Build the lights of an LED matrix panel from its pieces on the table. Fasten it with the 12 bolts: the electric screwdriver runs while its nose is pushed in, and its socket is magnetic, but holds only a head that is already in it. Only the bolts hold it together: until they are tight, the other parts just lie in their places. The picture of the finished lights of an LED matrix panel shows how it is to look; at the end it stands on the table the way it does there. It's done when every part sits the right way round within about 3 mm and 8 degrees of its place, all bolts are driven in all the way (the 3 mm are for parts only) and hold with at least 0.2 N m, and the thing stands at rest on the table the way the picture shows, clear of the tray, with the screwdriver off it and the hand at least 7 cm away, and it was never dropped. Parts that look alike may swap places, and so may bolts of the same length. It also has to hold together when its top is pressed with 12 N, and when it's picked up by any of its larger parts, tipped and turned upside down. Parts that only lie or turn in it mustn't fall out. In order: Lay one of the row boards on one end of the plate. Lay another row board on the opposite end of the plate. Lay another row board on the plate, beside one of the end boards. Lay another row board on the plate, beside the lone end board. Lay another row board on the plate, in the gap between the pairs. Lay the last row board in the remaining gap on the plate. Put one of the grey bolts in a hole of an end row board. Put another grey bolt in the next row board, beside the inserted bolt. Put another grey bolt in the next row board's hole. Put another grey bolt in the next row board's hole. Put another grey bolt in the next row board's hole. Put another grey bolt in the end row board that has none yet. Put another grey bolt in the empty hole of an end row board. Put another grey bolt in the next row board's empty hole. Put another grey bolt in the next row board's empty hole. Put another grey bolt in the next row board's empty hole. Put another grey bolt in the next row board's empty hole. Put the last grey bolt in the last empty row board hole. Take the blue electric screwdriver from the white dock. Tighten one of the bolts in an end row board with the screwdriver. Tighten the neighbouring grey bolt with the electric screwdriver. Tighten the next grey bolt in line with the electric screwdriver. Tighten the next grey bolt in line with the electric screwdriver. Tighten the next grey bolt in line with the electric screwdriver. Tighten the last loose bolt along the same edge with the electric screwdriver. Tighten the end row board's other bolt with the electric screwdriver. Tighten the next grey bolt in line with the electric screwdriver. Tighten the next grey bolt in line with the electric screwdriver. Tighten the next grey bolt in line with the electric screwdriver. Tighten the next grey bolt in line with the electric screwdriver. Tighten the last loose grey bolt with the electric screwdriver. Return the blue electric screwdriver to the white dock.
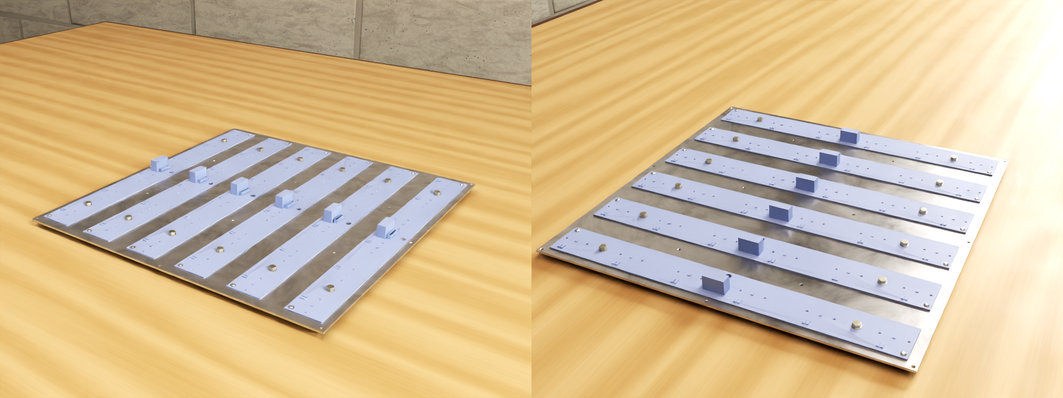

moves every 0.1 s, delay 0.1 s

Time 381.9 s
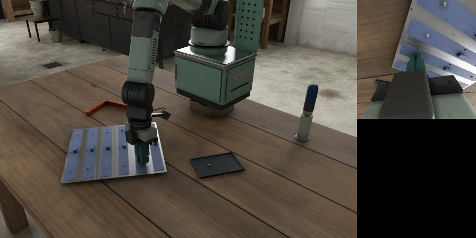C529 R470651450500600500429500570006e485521489

hold
hold
hold
R500500500500500500515
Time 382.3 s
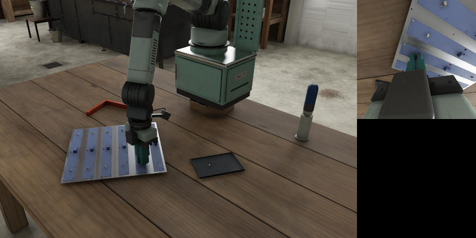C529 R470651450500600500429500570006e485521489

R500500500500500500512
hold
hold
hold
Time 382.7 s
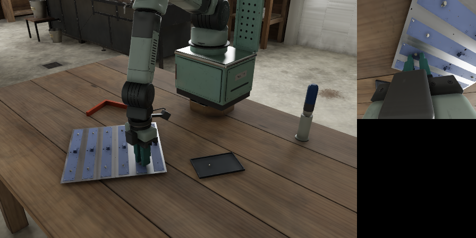C529 R470651450500600500429500570018e485521489

hold
hold
hold
hold
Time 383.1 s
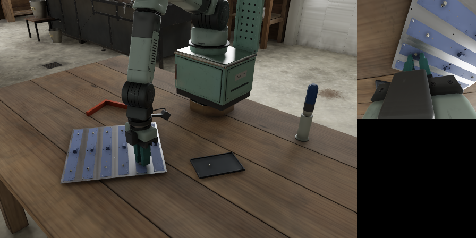C529 R470651450500600500429500570018e485521489

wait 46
R500498500
R500492500
R505485500502499499505
R515480500506498495500
R525480500509496491500
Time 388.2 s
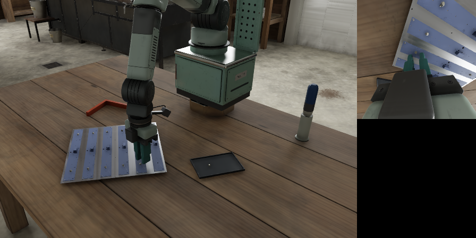C529 R472646450502600502428500569019e486518490

R530487502512495489497
R533493502514495488500
R534496501514495488500e499518491
R535497501515494488500
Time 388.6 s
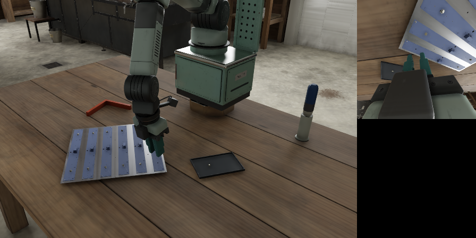C529 R485641451517596521423500564020e486522488

R534498501515494488500
R534499500515494489500
R534500499515495489500
R535499499516495490500
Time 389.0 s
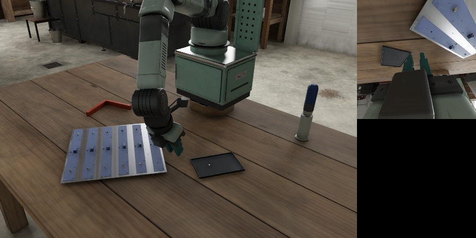C529 R498640451529587540418500558020e488530483

R534499499516494490500
R534500499515494490500
R534503500516495491500
R530507500514496492500
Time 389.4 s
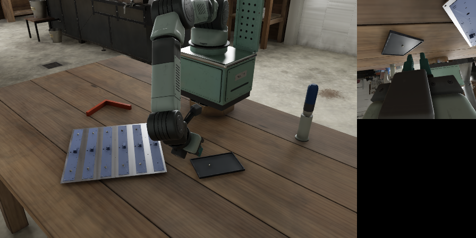C529 R513640450537570562414500551020e495546476

R524515499511496494500
R514518500507498497500
R506516501
R500511500
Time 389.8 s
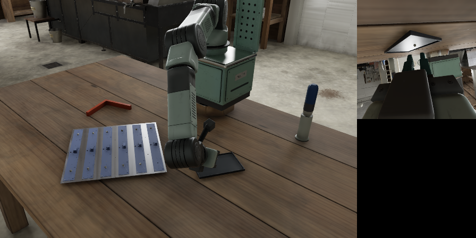C529 R523645450538555574411500546020e504564472

R499505500
hold
hold
R500500500
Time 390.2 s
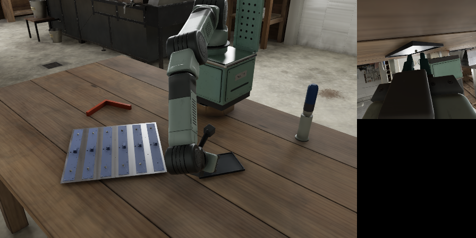C529 R523648450539555574411500546020e504568473

hold
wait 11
R500500500500499499492
hold
R499502500500500500500
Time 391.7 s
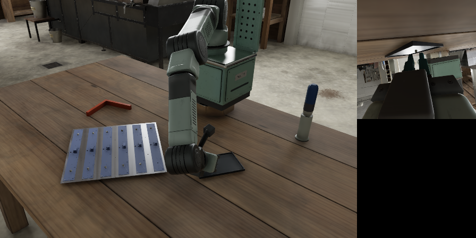C529 R523648450538554575411500546012e504568473

R499503500
R499504501
R500504501
R500505500
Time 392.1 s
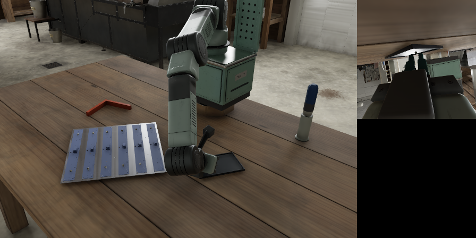C529 R523649450539555574411500546012e504569473

hold
R499501500
hold
hold
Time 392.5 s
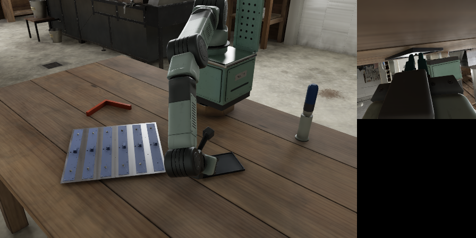C529 R523650450538555574411500546012e504570473

hold
R500501500500500500488
hold
hold
hold
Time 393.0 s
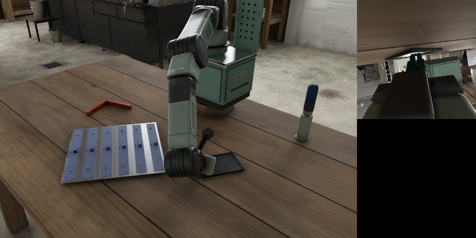C529 R523650450538554575411500546006e504571473

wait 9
R501497500
R501491500
R496482499497501501500
R490476500494501503500
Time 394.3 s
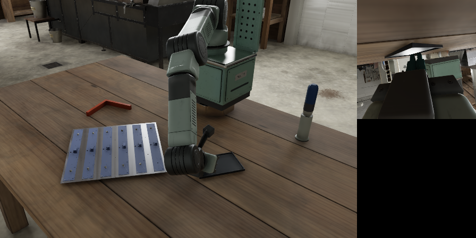C529 R523647450538555574411500546006e504568473

R483478501489500506500
R478487503486499507500
R475495503484500508500
R472500502483500509500
